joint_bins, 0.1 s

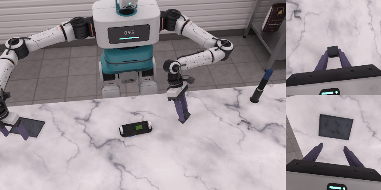R joints 86 72 -90 65 -89 86 -166, 456 -590 812, 0 0 -100, 36 93 0, 90. L joints 79 44 -82 119 54 -98 123, 498 215 853, 45 21 -87, 74 -63 23, 40. Torso joints 274. Base. Camera 1164 -101 1821, -65 11 -76, 16 99 0

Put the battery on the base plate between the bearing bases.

128 128 128 128 128 128 128 180 124 125 138 123 139 136 137 61 128 128 128 128
